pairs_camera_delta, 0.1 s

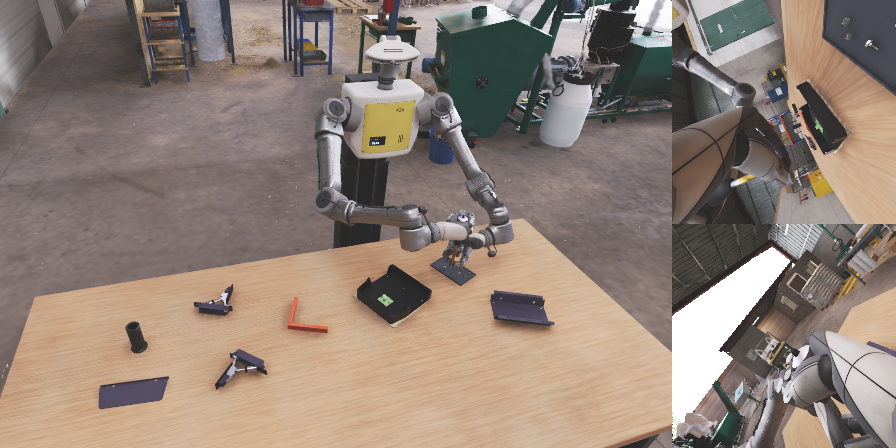R 444 -37 1475, 55 -51 67, 84 33 -44, 0, tips 22 61 117, 21 38 77, 6 37 76, -10 33 70. L 405 139 1531, -50 67 -55, 86 34 -37, 0, tips 19 -46 123, 20 -57 123, 7 -48 69, -11 -46 61. Base. Camera 1892, 4 -81 -58

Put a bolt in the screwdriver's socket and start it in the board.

R: position x=+0 y=+0 z=+0 rotation rx=-0.3 ry=-0.1 rz=+0.2 thumb thumb_x=+2 thumb_y=+10 thumb_z=-5 index index_x=+1 index_y=+11 index_z=-17 middle middle_x=+0 middle_y=+11 middle_z=-16 ring ring_x=-1 ring_y=+12 ring_z=-14 | L: position x=+0 y=-2 z=-1 thumb thumb_x=+3 thumb_y=-6 thumb_z=-3 index index_x=+1 index_y=+4 index_z=-2 middle middle_x=+0 middle_y=+0 middle_z=+0 ring ring_x=+0 ring_y=+0 ring_z=+1 | base forward=+0 left=+0 turn_left=+0.0
